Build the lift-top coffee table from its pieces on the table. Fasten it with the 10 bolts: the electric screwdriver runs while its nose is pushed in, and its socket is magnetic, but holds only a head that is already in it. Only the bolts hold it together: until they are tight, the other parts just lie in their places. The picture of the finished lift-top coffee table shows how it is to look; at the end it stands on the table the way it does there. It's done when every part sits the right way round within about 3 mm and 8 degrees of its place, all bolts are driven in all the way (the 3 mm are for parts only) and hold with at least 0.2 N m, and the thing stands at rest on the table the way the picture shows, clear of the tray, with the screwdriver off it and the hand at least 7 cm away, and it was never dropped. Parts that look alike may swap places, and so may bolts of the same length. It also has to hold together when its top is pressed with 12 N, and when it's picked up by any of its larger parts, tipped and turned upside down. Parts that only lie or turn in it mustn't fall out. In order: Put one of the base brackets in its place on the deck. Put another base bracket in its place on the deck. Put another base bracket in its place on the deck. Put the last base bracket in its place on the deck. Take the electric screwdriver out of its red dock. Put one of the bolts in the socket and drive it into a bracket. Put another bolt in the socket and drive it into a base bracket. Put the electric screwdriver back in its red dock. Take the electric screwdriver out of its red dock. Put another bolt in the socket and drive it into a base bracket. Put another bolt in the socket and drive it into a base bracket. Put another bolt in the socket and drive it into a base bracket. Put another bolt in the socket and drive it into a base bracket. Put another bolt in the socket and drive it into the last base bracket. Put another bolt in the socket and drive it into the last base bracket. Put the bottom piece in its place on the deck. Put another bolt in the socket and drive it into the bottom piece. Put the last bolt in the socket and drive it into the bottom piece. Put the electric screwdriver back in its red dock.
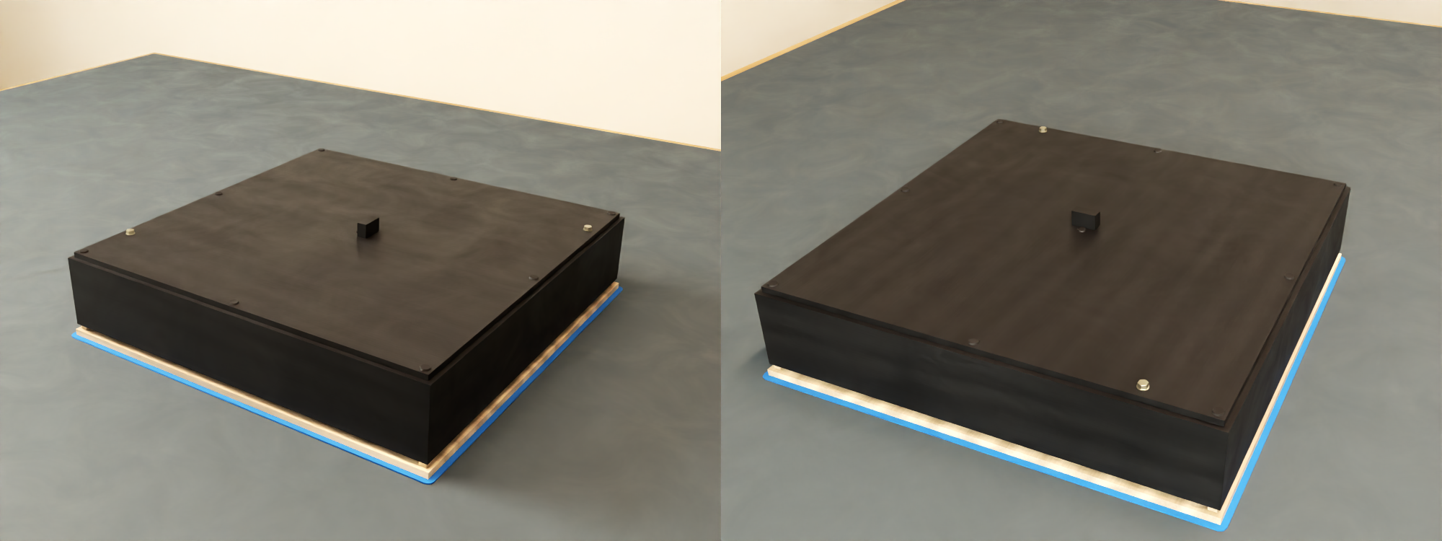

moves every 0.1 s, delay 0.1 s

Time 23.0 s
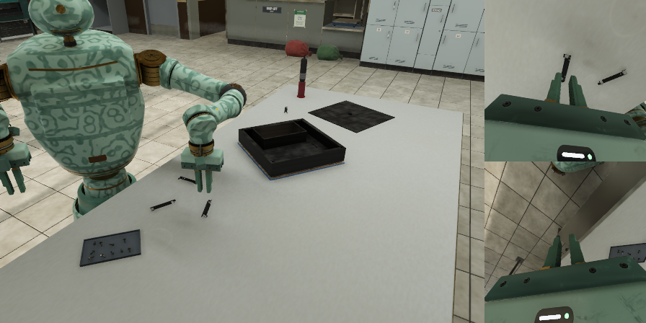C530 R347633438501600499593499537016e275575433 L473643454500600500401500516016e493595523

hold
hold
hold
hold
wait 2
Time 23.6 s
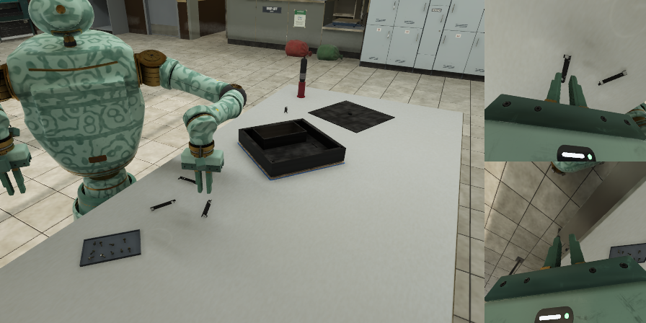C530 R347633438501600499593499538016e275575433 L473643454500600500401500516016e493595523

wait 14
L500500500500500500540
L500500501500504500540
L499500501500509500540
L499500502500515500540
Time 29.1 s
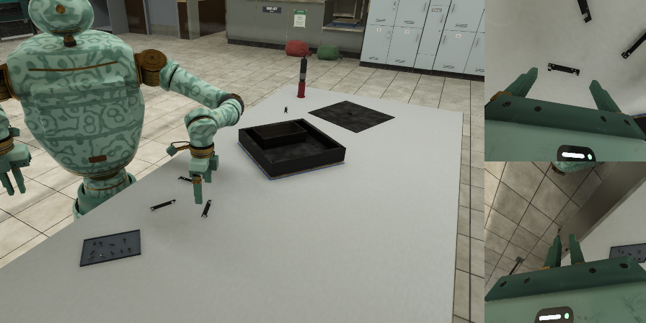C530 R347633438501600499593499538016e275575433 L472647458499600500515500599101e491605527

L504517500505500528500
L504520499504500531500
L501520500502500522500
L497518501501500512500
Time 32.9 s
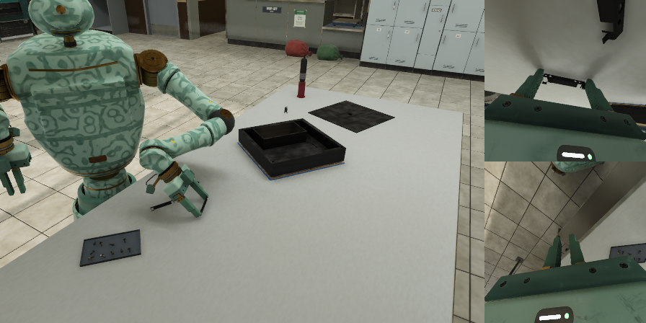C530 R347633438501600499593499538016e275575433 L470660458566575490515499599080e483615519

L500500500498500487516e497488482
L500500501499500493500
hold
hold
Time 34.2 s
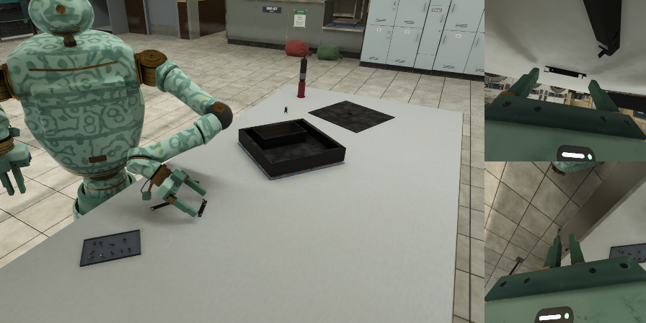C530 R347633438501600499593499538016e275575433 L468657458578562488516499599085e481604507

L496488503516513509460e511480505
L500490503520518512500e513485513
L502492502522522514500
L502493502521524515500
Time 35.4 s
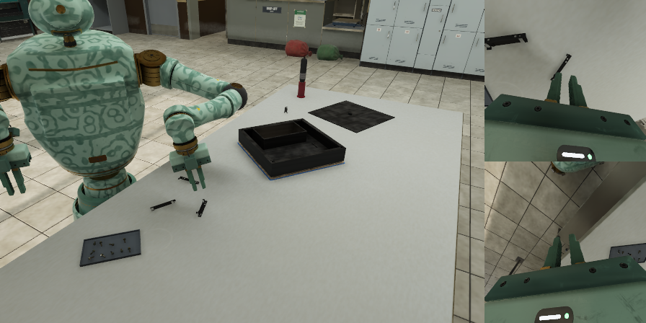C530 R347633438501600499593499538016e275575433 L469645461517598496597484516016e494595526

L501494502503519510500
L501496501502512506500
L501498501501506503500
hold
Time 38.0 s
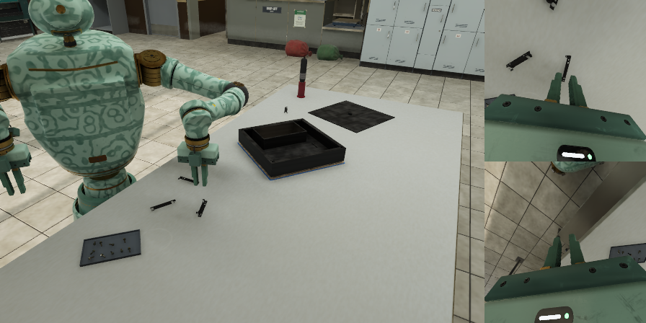C530 R347633438501600499593499538016e275575433 L469642462500600499599500485016e495595529

L498510495
L498515492
L497520491
L498523491
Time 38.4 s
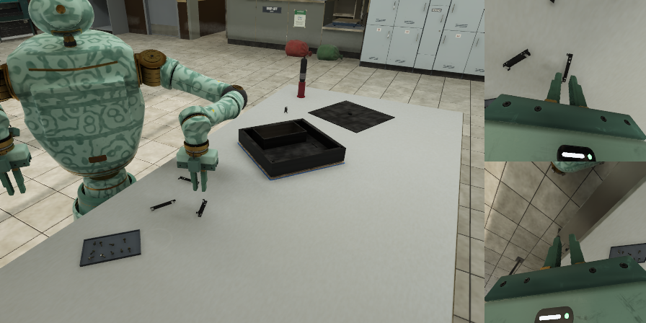C530 R347633438501600499593499538016e275575433 L469647459500600499599500485016e493598527

L498523492
L499520494
L499515497
L499511500
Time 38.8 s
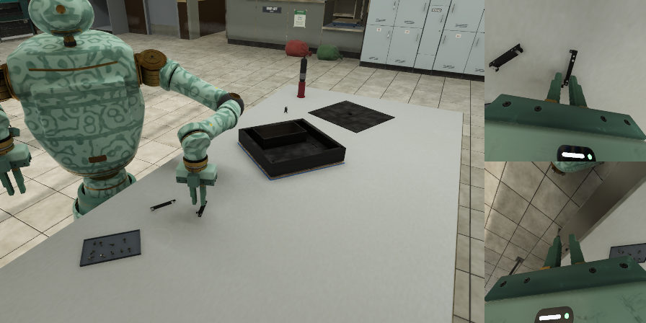C530 R347633438501600499593499538016e275575433 L468657456500600499599500484016e490604524

L499508500
L500506500
L500504500
L500503501
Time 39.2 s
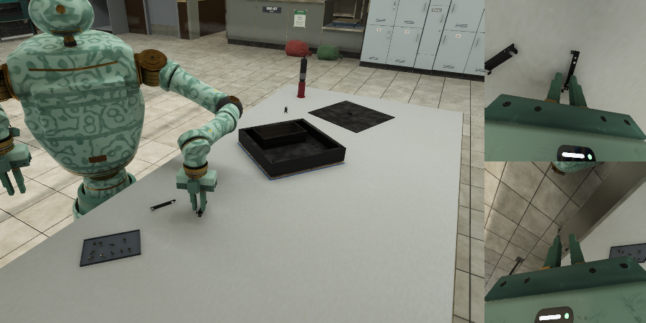C530 R347633438501600499593499538016e275575433 L468661455500600499599500484016e489606525

L500502501
hold
hold
L500500500500500500494
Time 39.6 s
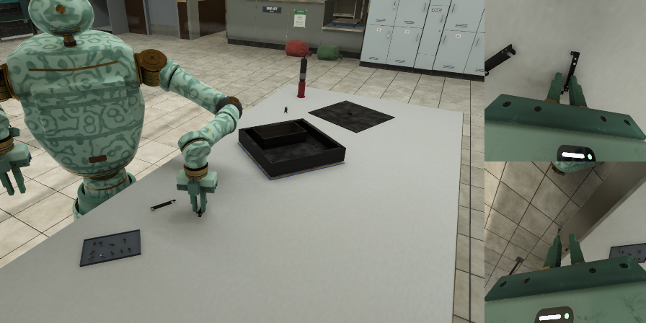C530 R347633438501600499593499538016e275575433 L468662455500600499599500485016e489607525

L501500500
L503499500
hold
L501499500
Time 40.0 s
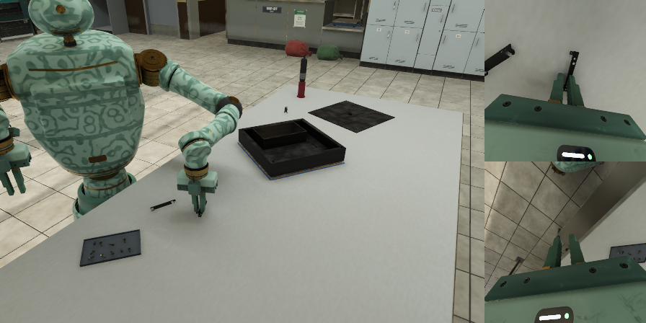C530 R347633438501600499593499538016e275575433 L468662455500600499599500485009e489607525

L500499500500500500491
hold
hold
hold
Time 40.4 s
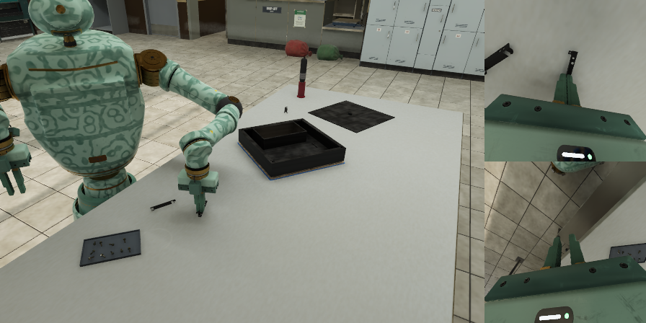C530 R347633438501600499593499538016e275575433 L469662455500600499599500485000e489607525

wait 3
L500496501
L500492501
L500486500
L499481500
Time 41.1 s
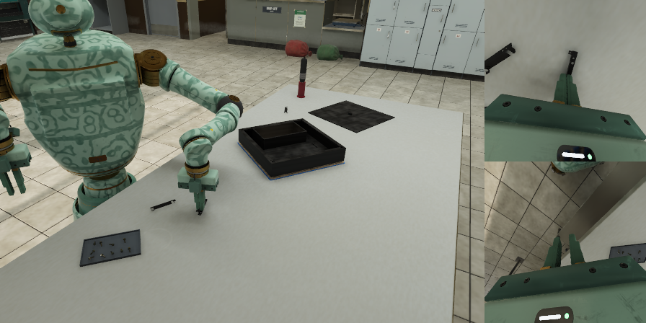C530 R347633438501600499593499538016e275575433 L469660455500600499599500485000e490606525

L499478501
L500478501
L500482500
L500488500
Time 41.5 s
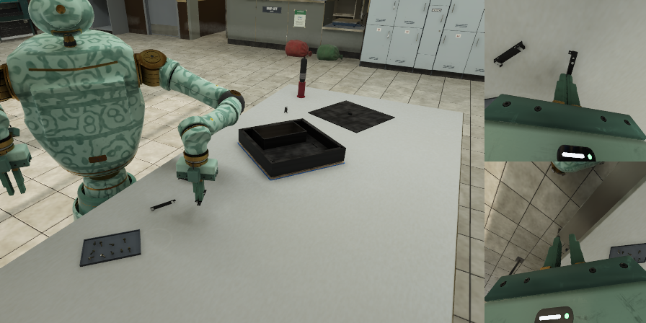C530 R347633438501600499593499538016e275575433 L469650455500600499599500485000e491601524

L500494500
hold
hold
hold
L500499501
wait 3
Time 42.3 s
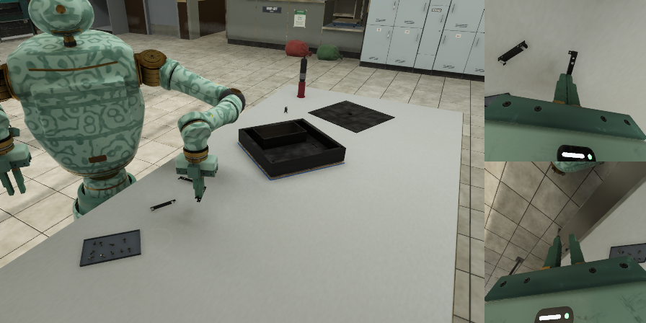C530 R347633438501600499593499538016e275575433 L469648455500600499599500485000e492599524

hold
L500498500
L500495500
L499491500
L499485501
L500480501
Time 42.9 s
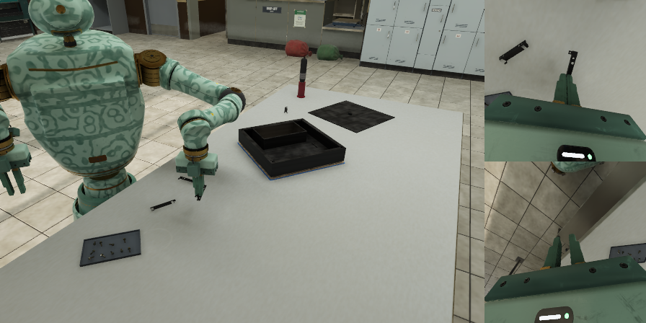C530 R347633438501600499593499538016e275575433 L469646455500600499599500484000e492598524

L500478501
L500480501
L500485501
L500491501
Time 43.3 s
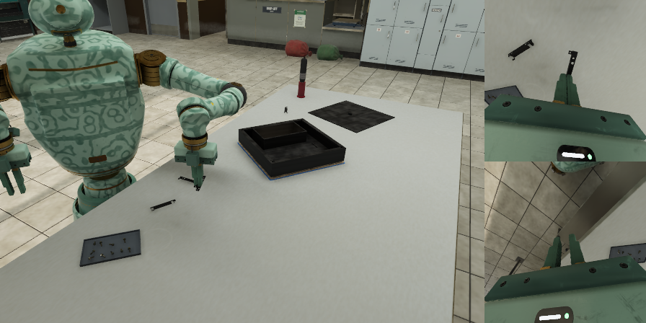C530 R347633438501600499593499538016e275575433 L469637455500600499599500485000e493593523

L500495500
hold
hold
hold
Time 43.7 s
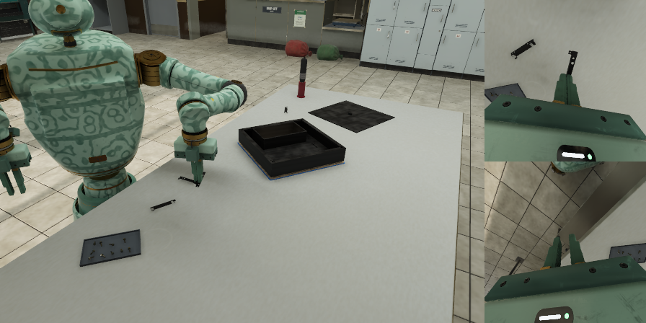C530 R347633438501600499593499538016e275575433 L469635455500600499599500485000e493592523

hold
B499501504
B498505515
B495511529
B492517544
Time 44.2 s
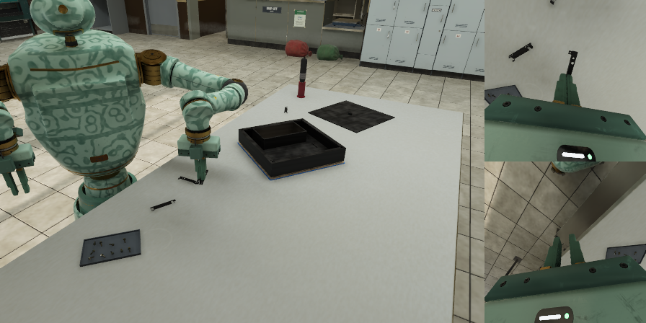C530 R352633439501600500591499540016e278575432 L472635460500600499599499488000e495592526

B490521556
B488523563
B487524568
B487524568
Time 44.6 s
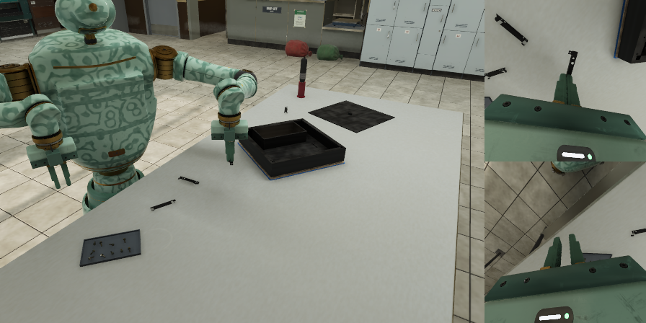C530 R378633448501600500583499556016e304575429 L494635491500600499600500505000e503592557

B488524565
B490521557
B492517547
L498499499500500500500 B494512533
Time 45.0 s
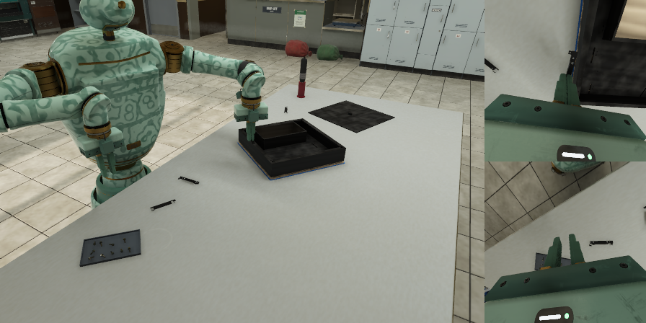C530 R404633463501600500571499571016e336575430 L509635526500600499597500524000e506592594

B497507516
hold
hold
hold
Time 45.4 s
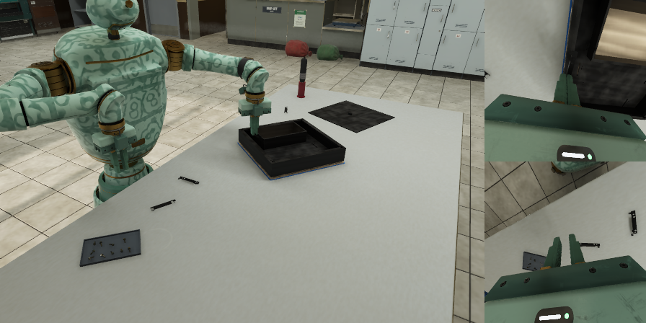C530 R409633467501600500568499574016e346575432 L512635535500600499596500528000e505592606

hold
hold
hold
hold
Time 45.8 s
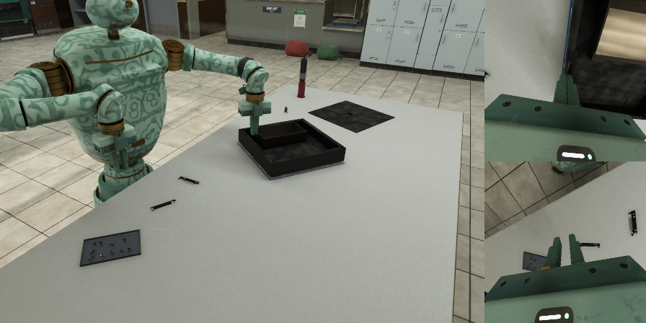C530 R409633467501600500568499574016e346575432 L512635535500600499596500528000e505592606

L500499501
hold
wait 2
L501500499
L504500497500499500500
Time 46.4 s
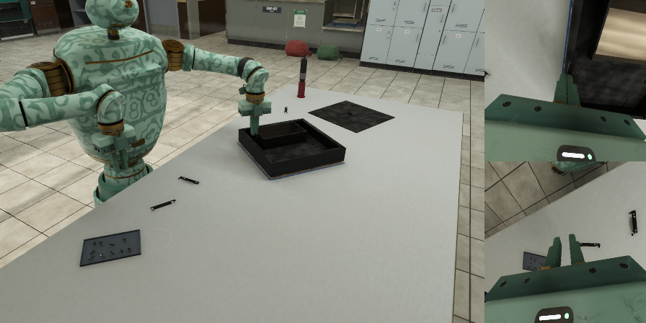C530 R409633467501600500568499573016e346575432 L512635535500600499596500528000e505592606

L510500494
L518501489500498500500
L525502483500496500500
L533503478500495499500
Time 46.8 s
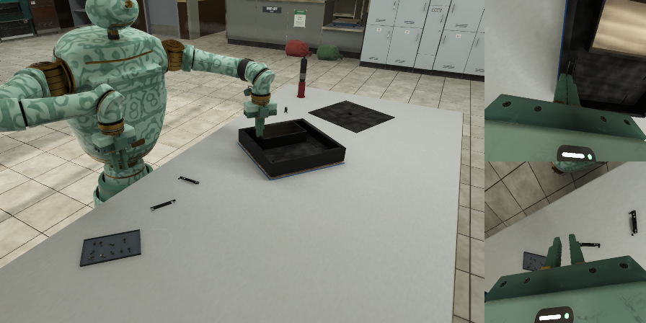C530 R409633467501600500568499573016e346575432 L518636531500600499595501531000e505592602

L535503477500496499500
L531503481500496499500
L524502486499497498500
L517500490499498498500
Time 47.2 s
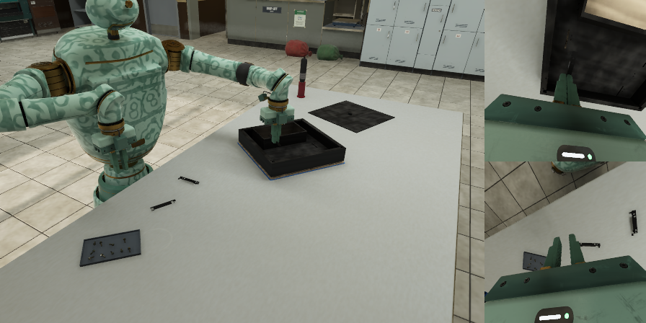C530 R409633467501600500568499574016e346575432 L532637522500600500593500537000e505593589

L510499494
L504499497
hold
hold
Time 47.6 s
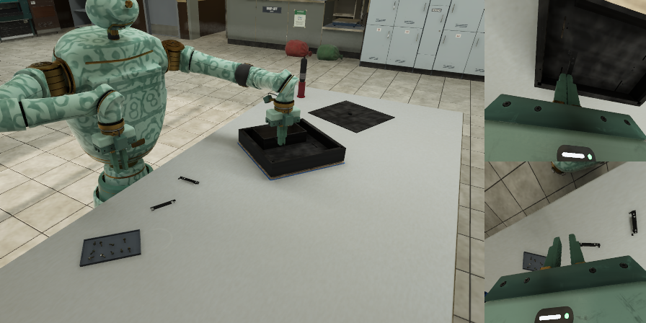C530 R409633467501600500568499574016e346575432 L536637519501600499592500538000e504593584

hold
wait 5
L500501500
L500504499
L500508498
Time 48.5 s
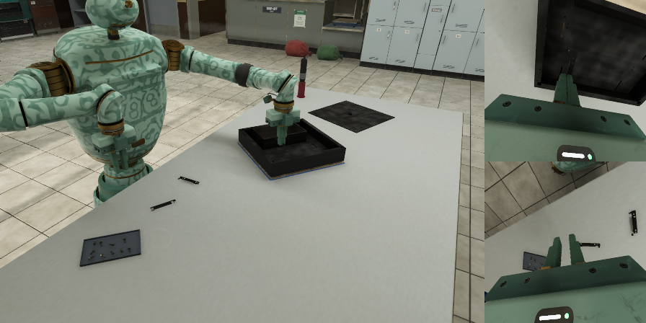C530 R409633467501600500568499573016e346575432 L536638519501600499592499538000e504593584

L500513498
L499518498
L499522499
L499522499
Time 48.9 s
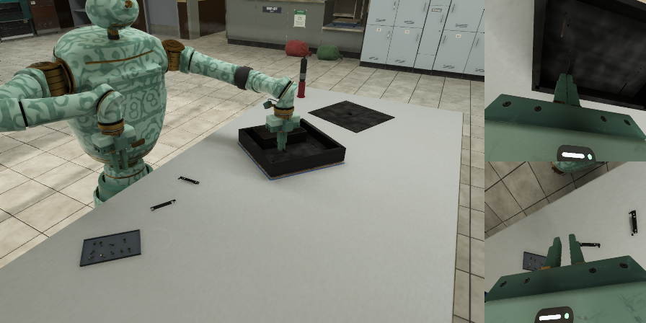C530 R409633467501600500568499573016e346575432 L536644518501600499592499538000e503596583

L499522500
L500518500
L500514500
L499510500
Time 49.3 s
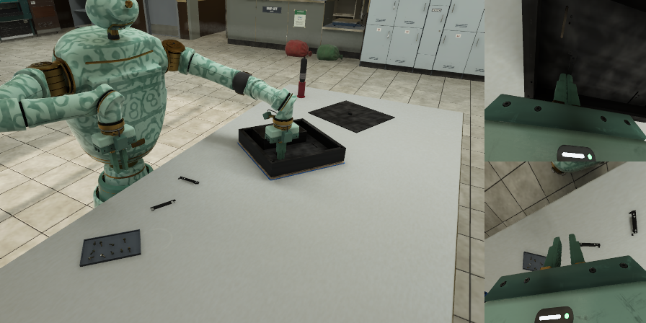C530 R409633467501600500568499574016e346575432 L536653518501600499592499538000e501601582

L499506501
L500503500
L500502500
hold
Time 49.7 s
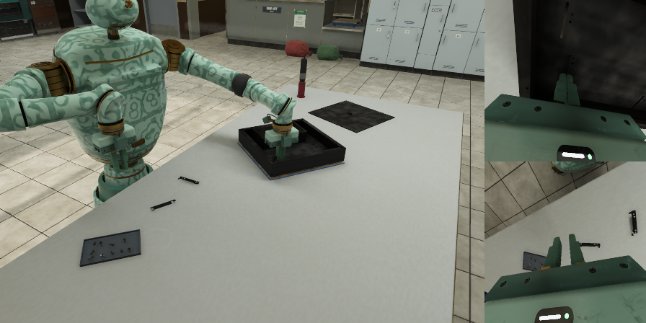C530 R409633467501600500568499574016e346575432 L536657518501600499592499538000e501602582

L500500500
L500500500
L499500501
L499501501
L499501500
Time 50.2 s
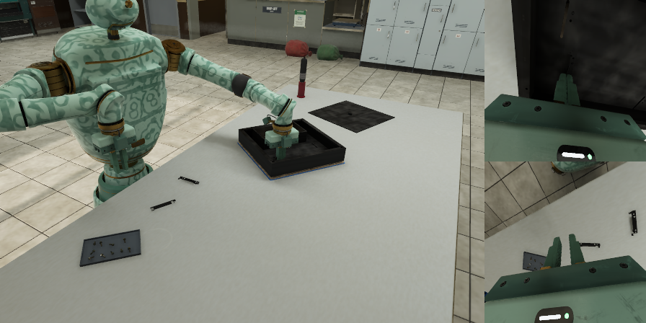C530 R409633467501600500568499574016e346575432 L536657518501600499592499538000e501603582

hold
L500501500
hold
hold
hold
L500501500
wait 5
L500502500
hold
L499502500500500500514
L499502500500500501510
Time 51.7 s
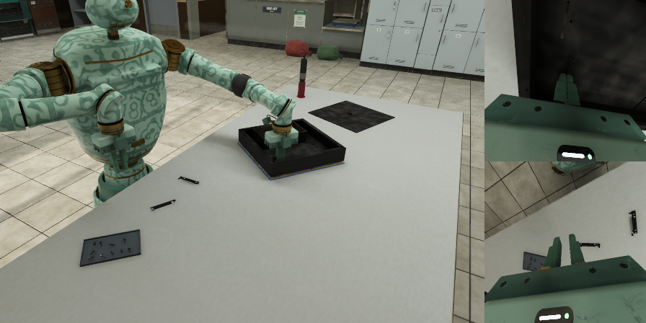C530 R409633467501600500568499574016e346575432 L535657518501600499592499538000e501603582

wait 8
L499500500
hold
L499499500
L499497500
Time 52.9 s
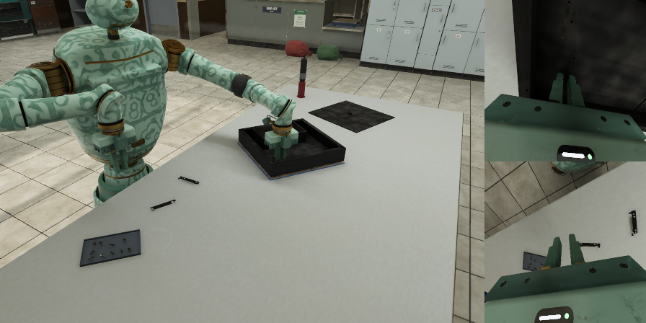C530 R409633467501600500568499573016e346575432 L535658518500600500592500538010e500603582

L499493500
L500488500
L501482500
L501474500
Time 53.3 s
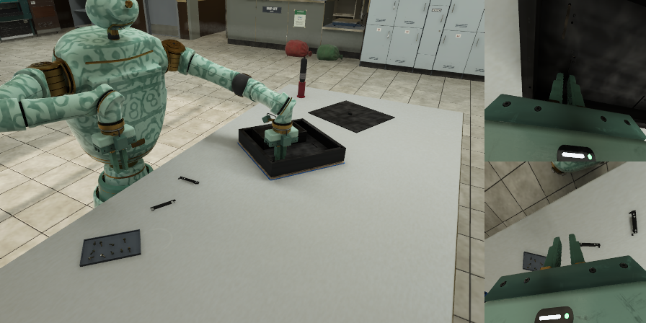C530 R409633467501600500568499573016e346575432 L535655518500600499592500538010e501602582

L500469500
L500469500
L500474500
L500482501
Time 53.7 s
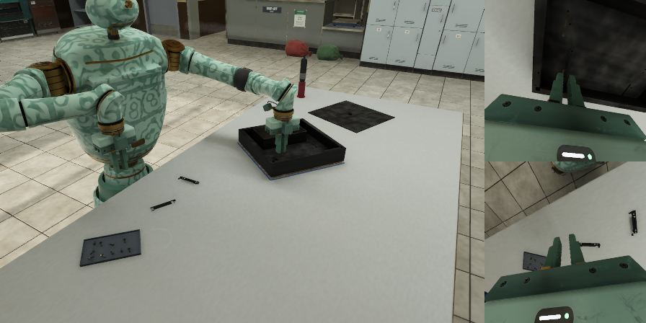C530 R409633467501600500568499573016e346575432 L535643518500600499592500538010e503596582

L500490501500500500500
L500495500
hold
hold
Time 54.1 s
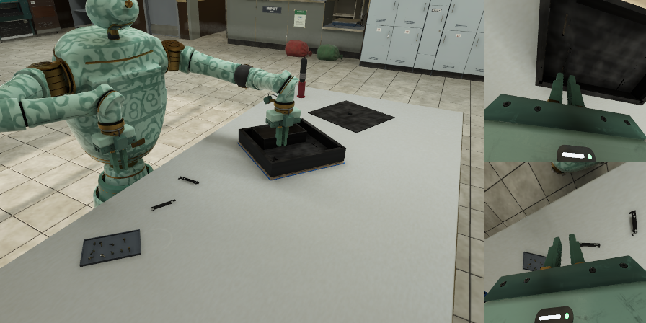C530 R409633467501600500568499574016e346575432 L536637518501600499592500538010e503593582

hold
hold
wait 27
L498500501500500500506
L493500499500499500500
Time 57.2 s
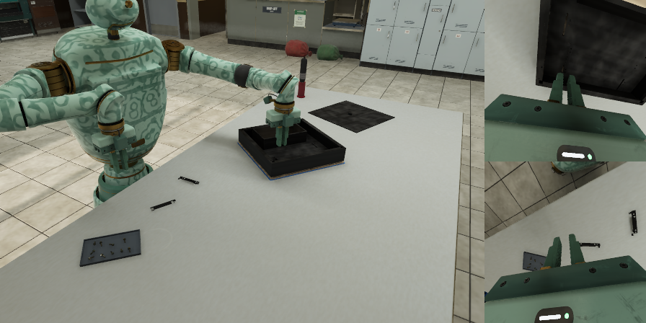C530 R409633467501600500568499573016e346575432 L536637518500600499593500538011e503593582

L486499497500497500500
L475499495500494500500
L465499492500492500500
L457499490500490500500
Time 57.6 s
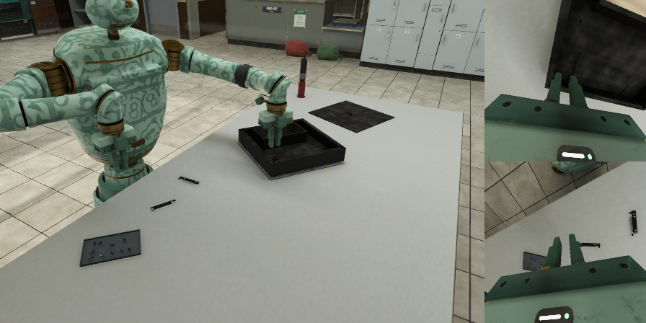C530 R409633467501600500568499574016e346575432 L527637516501600499590500544016e504594583

L452499489500488500500
L451499489500488500500
L450500488500488501500
L450500488500488501500
